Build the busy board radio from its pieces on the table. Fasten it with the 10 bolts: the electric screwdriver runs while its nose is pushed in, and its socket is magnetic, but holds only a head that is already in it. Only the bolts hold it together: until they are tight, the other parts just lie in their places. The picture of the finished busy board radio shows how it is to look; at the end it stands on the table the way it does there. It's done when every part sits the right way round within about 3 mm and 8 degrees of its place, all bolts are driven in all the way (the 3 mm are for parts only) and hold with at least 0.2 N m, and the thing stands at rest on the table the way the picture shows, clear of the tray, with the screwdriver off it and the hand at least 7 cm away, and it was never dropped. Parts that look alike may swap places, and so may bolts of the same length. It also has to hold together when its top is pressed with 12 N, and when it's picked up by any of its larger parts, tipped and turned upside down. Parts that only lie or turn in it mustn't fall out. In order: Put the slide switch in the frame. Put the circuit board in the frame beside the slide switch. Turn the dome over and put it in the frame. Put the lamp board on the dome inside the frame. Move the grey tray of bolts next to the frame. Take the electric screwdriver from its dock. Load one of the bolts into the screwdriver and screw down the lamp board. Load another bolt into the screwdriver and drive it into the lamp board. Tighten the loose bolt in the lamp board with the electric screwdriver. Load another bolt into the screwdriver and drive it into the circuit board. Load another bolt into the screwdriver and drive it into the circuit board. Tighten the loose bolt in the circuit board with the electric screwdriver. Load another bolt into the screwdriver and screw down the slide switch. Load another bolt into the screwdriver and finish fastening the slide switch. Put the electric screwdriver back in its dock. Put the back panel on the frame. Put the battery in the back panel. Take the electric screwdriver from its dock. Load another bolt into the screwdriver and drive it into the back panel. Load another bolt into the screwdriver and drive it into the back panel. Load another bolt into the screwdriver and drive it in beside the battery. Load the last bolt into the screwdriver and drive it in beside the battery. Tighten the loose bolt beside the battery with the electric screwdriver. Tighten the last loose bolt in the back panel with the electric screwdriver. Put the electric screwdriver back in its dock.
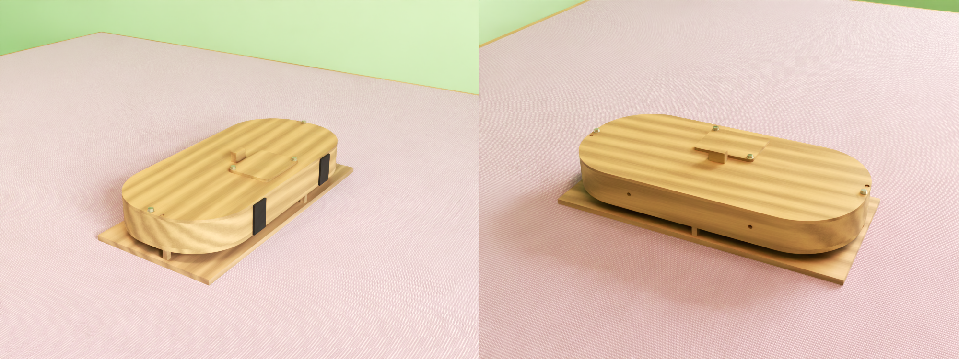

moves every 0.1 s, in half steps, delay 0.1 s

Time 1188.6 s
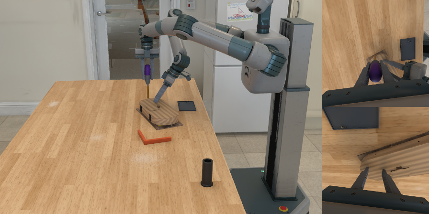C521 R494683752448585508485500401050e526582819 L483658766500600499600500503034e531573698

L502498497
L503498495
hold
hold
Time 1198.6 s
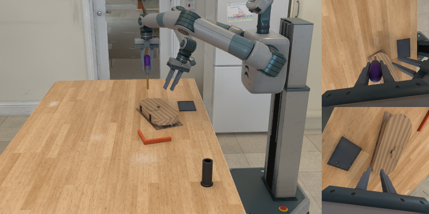C521 R512670757461592501415464460036e531580836 L483644766500600499600500503034e534568698

R542524527449614480500e511554562
R541522526453614478497
R542520524456614477500
R542518524459616474497e518548557
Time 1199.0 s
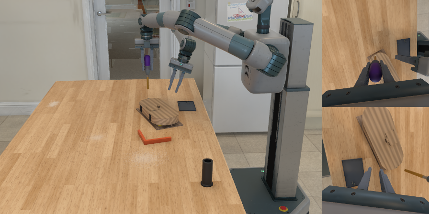C521 R518674761470595495409473530030e532589846 L483644766500600499600500503034e534568698

R543518525462616474500
R543516525465618473496
R543518525468618471500e523540552
R542518524471618470497
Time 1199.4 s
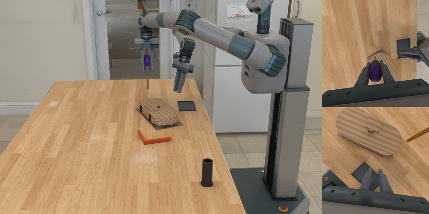C521 R525677766480597490445497584023e536596855 L483644766500600499600500503034e534568698

R542518524475618467500
R544520523479618465497e530536549
R543520525481618464500 Le502506508
R545520526484618463497
